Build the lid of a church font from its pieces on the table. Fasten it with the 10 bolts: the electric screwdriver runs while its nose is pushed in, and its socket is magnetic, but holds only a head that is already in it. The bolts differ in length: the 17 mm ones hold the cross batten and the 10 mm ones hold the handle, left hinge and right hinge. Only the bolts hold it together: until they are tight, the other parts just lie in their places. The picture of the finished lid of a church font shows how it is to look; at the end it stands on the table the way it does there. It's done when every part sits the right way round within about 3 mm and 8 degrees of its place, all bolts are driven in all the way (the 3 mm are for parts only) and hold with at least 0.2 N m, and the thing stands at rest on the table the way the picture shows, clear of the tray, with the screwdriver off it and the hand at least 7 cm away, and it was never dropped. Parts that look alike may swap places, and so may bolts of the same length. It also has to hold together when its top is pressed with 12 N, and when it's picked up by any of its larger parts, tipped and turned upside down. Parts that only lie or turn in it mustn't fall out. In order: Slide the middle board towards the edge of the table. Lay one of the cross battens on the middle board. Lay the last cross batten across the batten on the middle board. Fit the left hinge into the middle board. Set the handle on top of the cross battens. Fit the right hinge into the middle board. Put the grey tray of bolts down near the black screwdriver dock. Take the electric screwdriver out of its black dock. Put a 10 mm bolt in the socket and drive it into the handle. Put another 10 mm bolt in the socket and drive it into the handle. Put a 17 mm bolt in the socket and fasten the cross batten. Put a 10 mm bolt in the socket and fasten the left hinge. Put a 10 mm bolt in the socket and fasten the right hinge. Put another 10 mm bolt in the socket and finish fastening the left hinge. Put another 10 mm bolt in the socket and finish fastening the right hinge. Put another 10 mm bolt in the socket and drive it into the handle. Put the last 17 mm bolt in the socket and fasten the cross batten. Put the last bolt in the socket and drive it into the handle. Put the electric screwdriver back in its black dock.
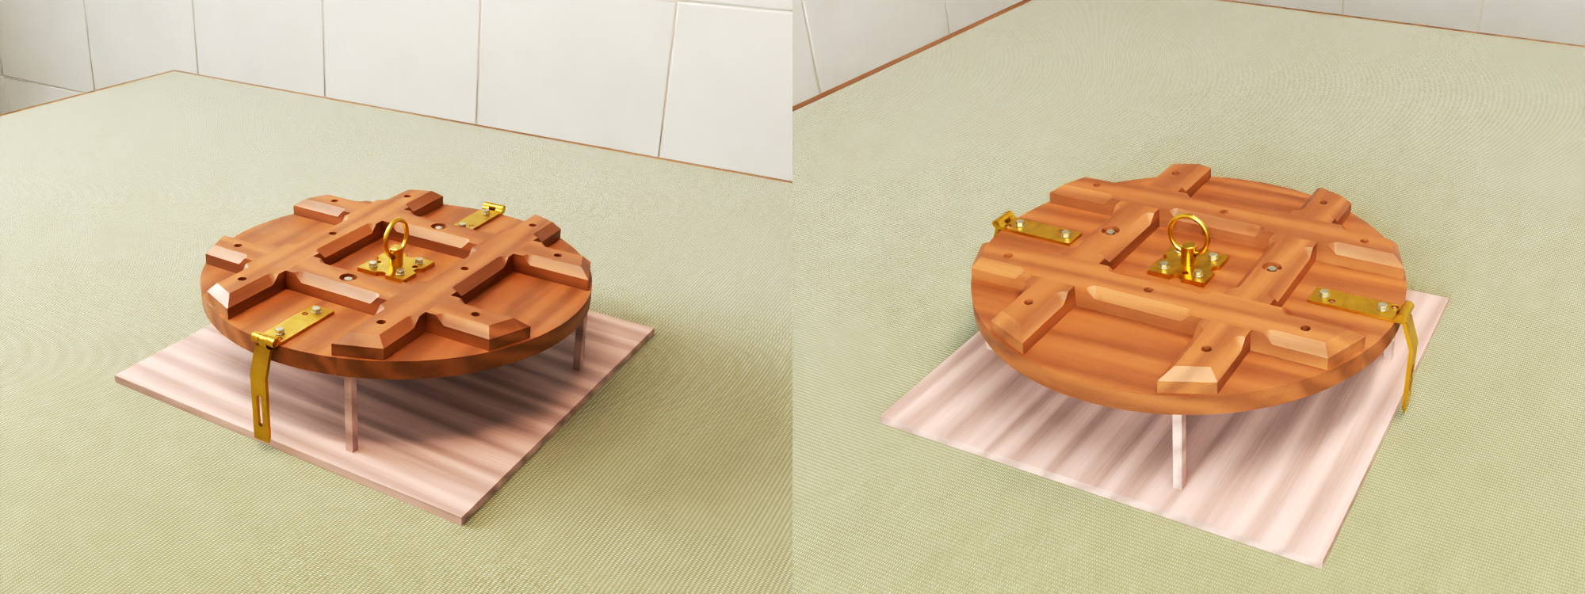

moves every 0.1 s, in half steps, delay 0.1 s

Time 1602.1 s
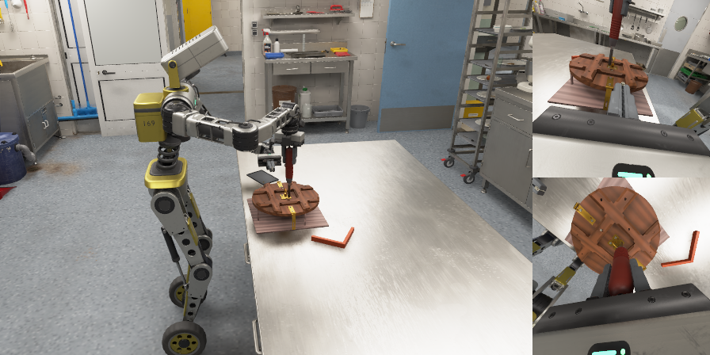C525 R520672658500600500592500461031e481623597 L503703708513506401401500487002e429679776

R500486500
R499468506
R496446513
R487446536
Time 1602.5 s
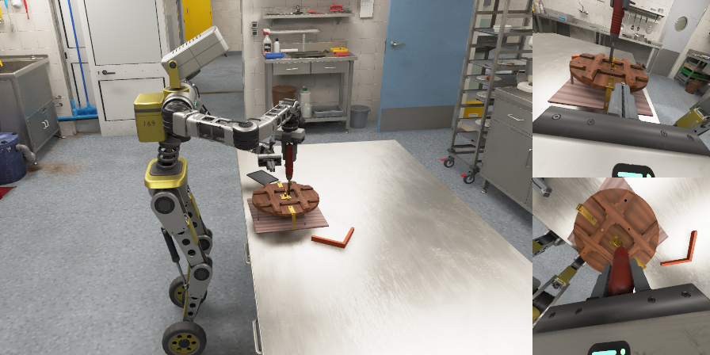C525 R520668658500600500592500461031e481622598 L503703708513506401401500487002e429679776

R481454562
R474466581
R470478590e523484563
R467484596
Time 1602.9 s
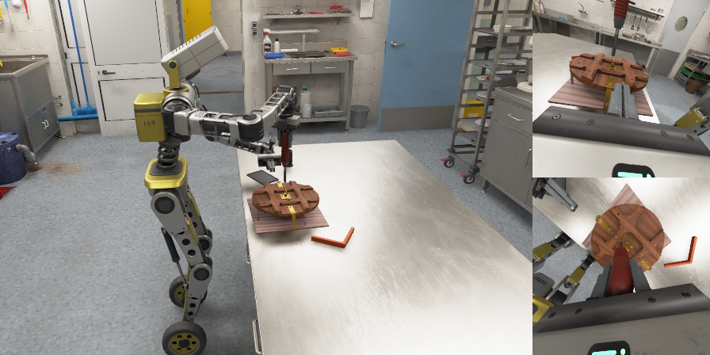C525 R515659672500600500592500461031e485618606 L503703709513506401401500487002e429679776

R466482598
R468484600
R470486600
R471488594e506486582
